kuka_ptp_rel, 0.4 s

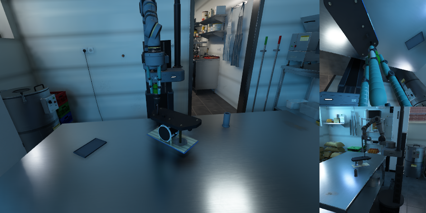R joints 21 -27 9 124 -15 55 -71, 479 -29 281, -1 0 -100, 89 -46 0, 35. Torso joints 813. Base. Camera 1292 -33 512, -93 2 -37, 4 100 -5

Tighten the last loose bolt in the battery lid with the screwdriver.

PTP_REL {A1 -0.09, A2 -0.04, A3 -0.87, A4 -0.72, A5 -0.55, A6 1.86, A7 -0.44}
GRIP(0.0)
